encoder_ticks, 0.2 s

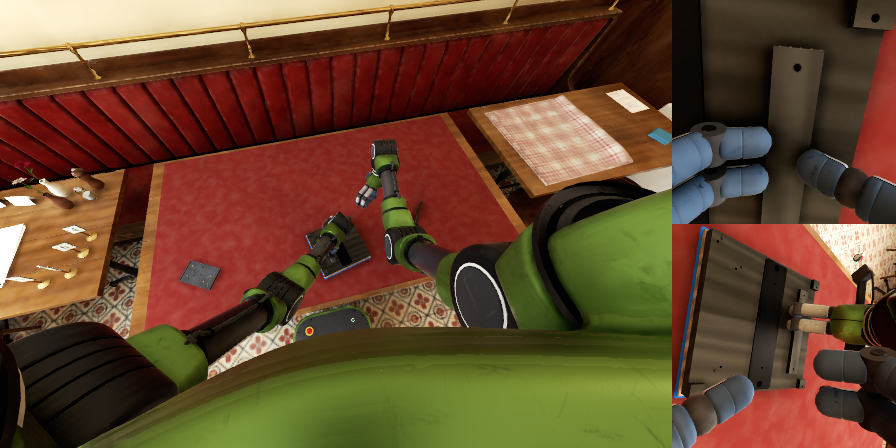R joints 9 23 73 0 -105 -136, 520 -225 961, -49 53 -69, -36 59 72, 32, tips 0 -25 130, 12 24 130, -12 24 131. L joints -43 21 51 -22 -105 -35, 418 -43 792, -1 0 -100, -21 98 0, 14, tips 0 16 129, 12 -15 130, -12 -15 131. Torso joints 752. Base. Camera 95 -16 1737, 43 -10 -90, -23 -97 0
2148,2315,2878,2051,853,504,32,0,-25,130,12,24,130,-12,24,131,1556,2290,2624,1796,850,1655,14,0,16,129,12,-15,130,-12,-15,131,752,0,0,2048

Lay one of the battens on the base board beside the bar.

2148,2315,2878,2051,853,504,32,0,-25,129,12,24,130,-12,24,131,1556,2291,2621,1796,851,1656,0,0,13,128,12,-14,130,-12,-14,130,752,0,0,2048
